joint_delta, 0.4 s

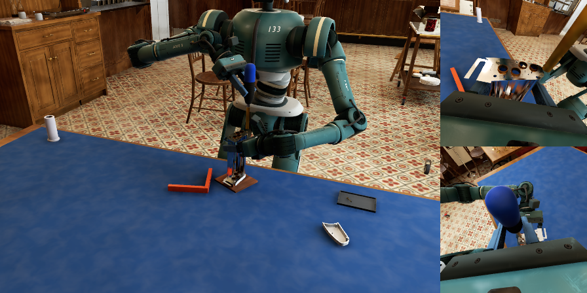R joints 78 32 -71 124 74 -58 18, 379 68 318, 21 74 -64, 96 -26 1, 34. L joints 36 30 -44 83 -66 83 -84, 406 45 137, -38 -86 -34, -92 40 0, 75. Torso joints 405. Base. Camera 1423 457 670, -81 -37 -44, -42 91 1

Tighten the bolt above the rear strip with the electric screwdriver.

R523468493469521469501466 L500500500500500500500498 B500500500
